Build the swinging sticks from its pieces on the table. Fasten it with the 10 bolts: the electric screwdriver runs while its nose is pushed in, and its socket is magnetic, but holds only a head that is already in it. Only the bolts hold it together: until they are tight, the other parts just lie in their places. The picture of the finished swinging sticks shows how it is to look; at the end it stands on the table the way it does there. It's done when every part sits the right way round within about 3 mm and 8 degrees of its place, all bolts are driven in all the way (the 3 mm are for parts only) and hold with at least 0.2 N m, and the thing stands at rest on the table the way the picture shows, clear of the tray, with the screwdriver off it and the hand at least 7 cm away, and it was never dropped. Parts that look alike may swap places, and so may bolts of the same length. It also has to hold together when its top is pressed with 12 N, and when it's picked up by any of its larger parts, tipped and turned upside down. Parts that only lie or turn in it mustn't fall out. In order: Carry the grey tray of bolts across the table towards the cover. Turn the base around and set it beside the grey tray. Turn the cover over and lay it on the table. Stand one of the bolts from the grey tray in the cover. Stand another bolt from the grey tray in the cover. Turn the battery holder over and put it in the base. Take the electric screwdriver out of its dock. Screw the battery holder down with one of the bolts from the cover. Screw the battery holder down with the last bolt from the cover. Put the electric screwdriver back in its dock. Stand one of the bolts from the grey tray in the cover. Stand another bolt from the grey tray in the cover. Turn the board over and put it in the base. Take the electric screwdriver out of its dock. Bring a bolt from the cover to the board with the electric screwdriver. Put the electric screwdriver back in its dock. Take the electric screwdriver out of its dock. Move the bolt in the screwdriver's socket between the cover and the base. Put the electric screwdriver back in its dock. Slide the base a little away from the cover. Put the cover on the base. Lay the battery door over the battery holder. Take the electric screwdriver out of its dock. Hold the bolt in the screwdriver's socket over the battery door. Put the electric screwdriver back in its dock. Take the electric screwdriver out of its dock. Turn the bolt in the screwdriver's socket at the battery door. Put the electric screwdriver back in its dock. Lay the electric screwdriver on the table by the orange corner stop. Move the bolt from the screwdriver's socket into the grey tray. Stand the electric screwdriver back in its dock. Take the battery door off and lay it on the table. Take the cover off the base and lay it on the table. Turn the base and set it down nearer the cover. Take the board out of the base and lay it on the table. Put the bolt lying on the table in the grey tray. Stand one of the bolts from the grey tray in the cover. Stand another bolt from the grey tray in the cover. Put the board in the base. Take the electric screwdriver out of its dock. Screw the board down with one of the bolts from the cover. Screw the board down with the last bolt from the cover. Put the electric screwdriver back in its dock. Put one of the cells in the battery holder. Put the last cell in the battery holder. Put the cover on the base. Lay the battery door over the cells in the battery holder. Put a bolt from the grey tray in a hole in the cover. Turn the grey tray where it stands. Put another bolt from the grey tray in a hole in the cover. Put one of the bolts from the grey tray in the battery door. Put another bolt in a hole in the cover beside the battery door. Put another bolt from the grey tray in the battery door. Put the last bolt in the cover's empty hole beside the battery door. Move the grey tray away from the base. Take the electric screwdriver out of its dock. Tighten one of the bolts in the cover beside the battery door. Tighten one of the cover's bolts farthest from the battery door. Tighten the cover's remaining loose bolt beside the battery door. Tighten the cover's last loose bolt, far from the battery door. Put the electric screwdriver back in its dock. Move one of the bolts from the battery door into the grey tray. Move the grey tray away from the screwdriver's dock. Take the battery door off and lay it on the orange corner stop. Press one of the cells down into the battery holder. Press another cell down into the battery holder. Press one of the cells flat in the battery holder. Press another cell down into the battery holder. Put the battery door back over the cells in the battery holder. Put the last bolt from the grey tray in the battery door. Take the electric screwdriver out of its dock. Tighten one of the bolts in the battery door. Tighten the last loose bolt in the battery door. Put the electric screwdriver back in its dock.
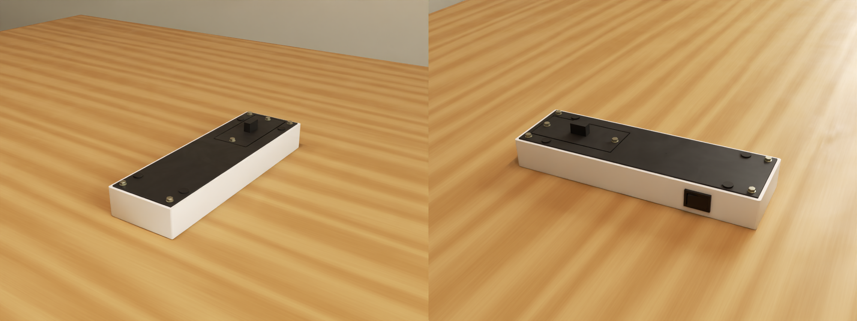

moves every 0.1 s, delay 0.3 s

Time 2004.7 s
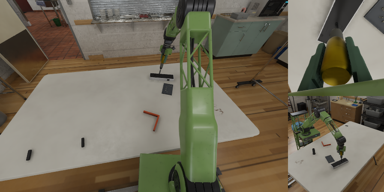C548 R544642491488599491558500419034e550523394 E502548

R500497499
R500496499
R500496500
hold
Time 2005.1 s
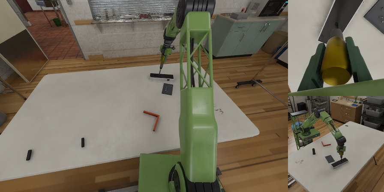C548 R544642491487599491558500419034e550523394 E502548

hold
hold
hold
hold
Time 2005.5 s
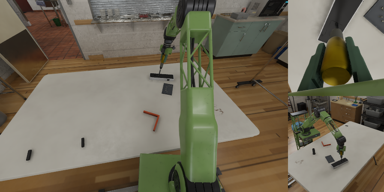C548 R544641491487599491558500419034e550523394 E502548

hold
hold
hold
hold
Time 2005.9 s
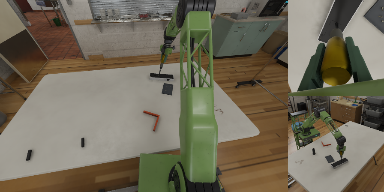C548 R544641491487599491558500419034e550523394 E502548

hold
hold
hold
hold
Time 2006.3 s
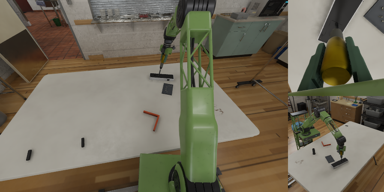C548 R544641491487599491558500419034e550523394 E502548

hold
hold
hold
hold
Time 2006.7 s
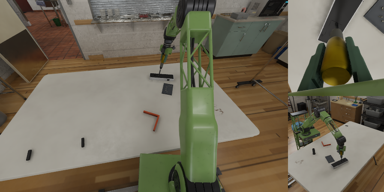C548 R544641491487599491558500419034e550523394 E502548

hold
hold
hold
hold
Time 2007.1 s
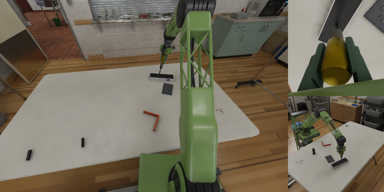C548 R544641491487599491558500419034e550523394 E502548

hold
hold
hold
hold
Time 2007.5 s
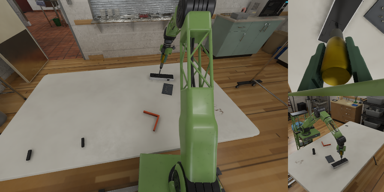C548 R544641491487599491558500419034e550523394 E502548

hold
hold
hold
hold
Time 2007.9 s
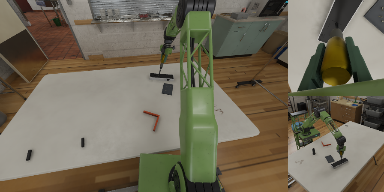C548 R544641491487599491558500419034e550523394 E502548

hold
hold
hold
hold
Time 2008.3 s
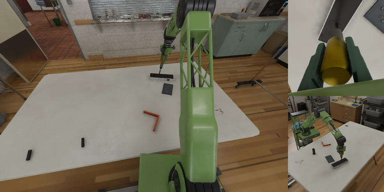C548 R544641491487599491558500419034e550523394 E502548

hold
hold
hold
hold
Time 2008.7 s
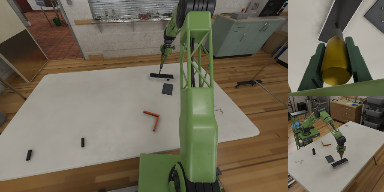C548 R544641491487599491558500419034e550523394 E502548

hold
hold
hold
hold
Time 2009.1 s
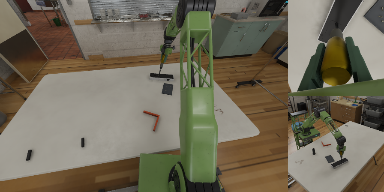C548 R544641491487599491558500419034e550523394 E502548

hold
hold
hold
hold
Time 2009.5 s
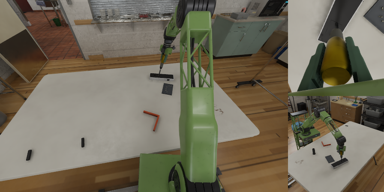C548 R544641491487599491558500419034e550523394 E502548

hold
hold
hold
hold
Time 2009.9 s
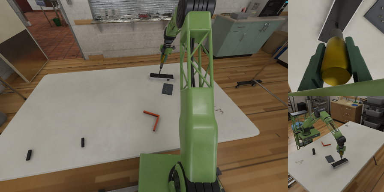C548 R544641491487599491558500419034e550523394 E502548

hold
hold
hold
hold
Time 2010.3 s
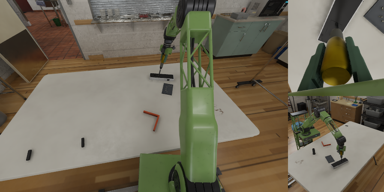C548 R544641491487599491558500419034e550523394 E502548

hold
hold
hold
hold
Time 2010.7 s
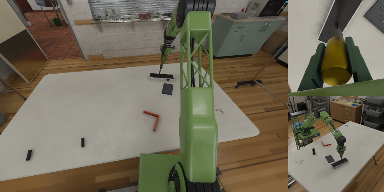C548 R544641491487599491558500419034e550523394 E502548

hold
hold
hold
hold
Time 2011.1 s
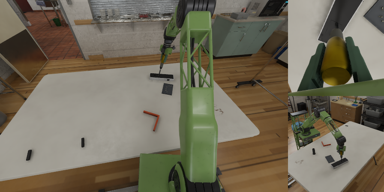C548 R544641491487599491558500419034e550523394 E502548

hold
hold
hold
hold
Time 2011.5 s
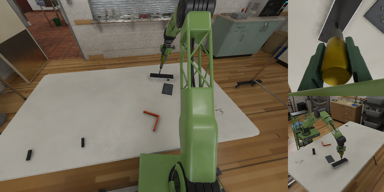C548 R544641491487599491558500419034e550523394 E502548

hold
hold
hold
hold
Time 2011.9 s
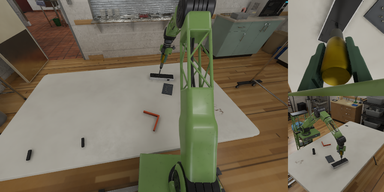C548 R544641491487599491558500419034e550523394 E502548

hold
hold
hold
hold
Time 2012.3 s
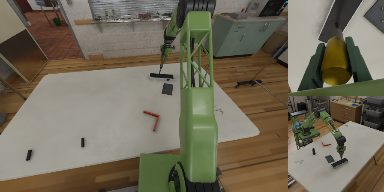C548 R544641491487599491558500419034e550523394 E502548

hold
hold
hold
hold
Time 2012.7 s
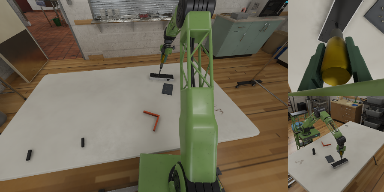C548 R544641491487599491558500419034e550523394 E502548

hold
hold
hold
hold
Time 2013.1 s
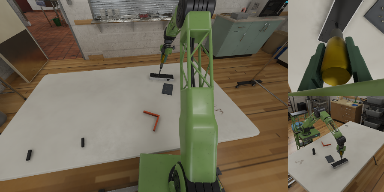C548 R544641491487599491558500419034e550523394 E502548

hold
hold
hold
hold
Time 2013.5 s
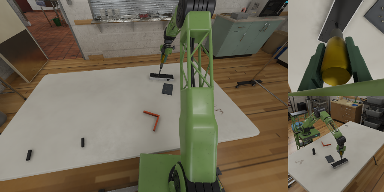C548 R544641491487599491558500419034e550523394 E502548

hold
hold
hold
hold
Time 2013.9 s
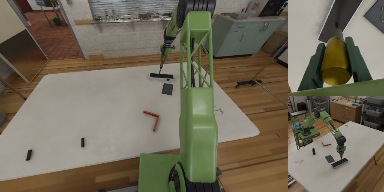C548 R544641491487599491558500419034e550523394 E502548

hold
hold
hold
hold
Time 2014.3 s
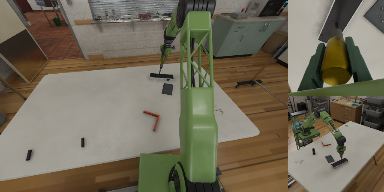C548 R544641491487599491558500419034e550523394 E502548

hold
hold
hold
R500498500
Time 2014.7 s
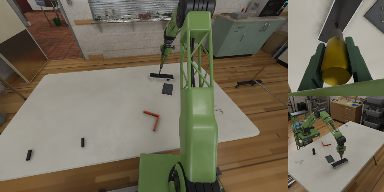C548 R544641491487599491558500419034e550523394 E502548

R500496500
R501495500
R501495501
R501495501
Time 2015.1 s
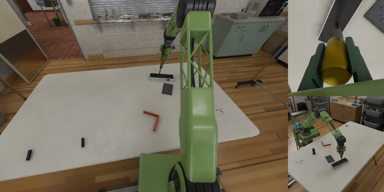C548 R544641491487599491558500419034e550523394 E502548

R501494501
R501489500
R500484500
R500481500
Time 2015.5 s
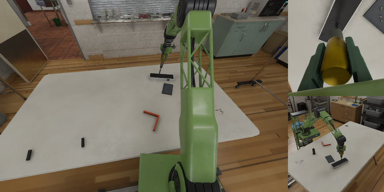C548 R544639491487599491558500419034e550522394 E502548

R500482501
R501486501
R501492500
R501496500
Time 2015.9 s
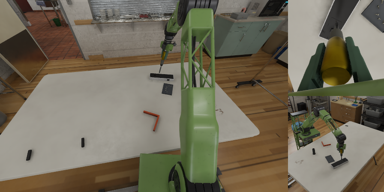C548 R545633491487599491558500419034e551520392 E502548

R500498500
hold
hold
hold
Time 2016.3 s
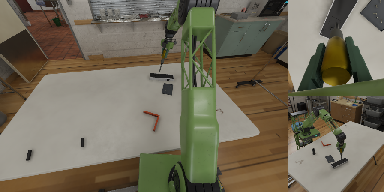C548 R545630491487599491558500419034e551519391 E502548

hold
hold
hold
hold
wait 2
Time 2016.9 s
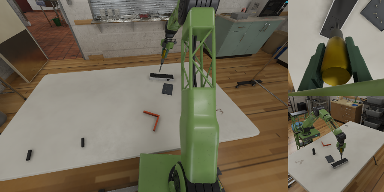C548 R545630491487599491558500419034e551519391 E502548

hold
hold
R500499499
R503498490501499500500
R508496478501497500500
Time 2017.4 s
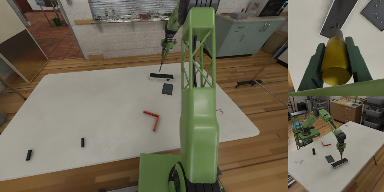C548 R545630491487599491558500419034e551519391 E502548

R512494467501494500500
R515494460502493499500
R516492454502492499500
R515490452502492499500
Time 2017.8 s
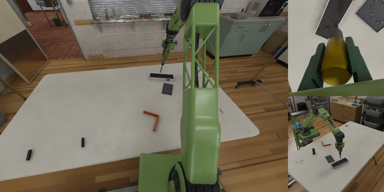C548 R547629485488599492561501421034e551515387 E502548

R515491452502492499500
R516489451501492499500
R517490451501492499500
R517492451501492498500
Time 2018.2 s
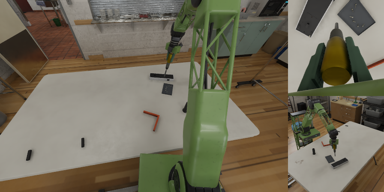C548 R554626465490599495570503429034e554501372 E502548

R518493451502492498500
R519493452502492499500
R518494452501492499500
R517493452501492498500
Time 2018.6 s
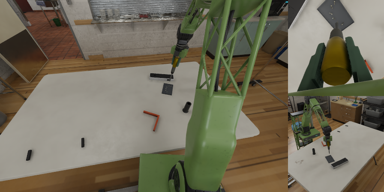C548 R562623443493600497578504438034e557489355 E502548

R517491450501492498500
R518489449501492498500
R519490450501492498500
R518490451501492498500
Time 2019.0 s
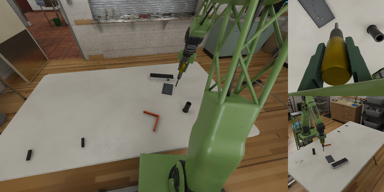C548 R570621421496600500586503449034e560479338 E502548

R518490453501492498500
R517491456501492499500
R515494462501493499500
R512497469501494498500
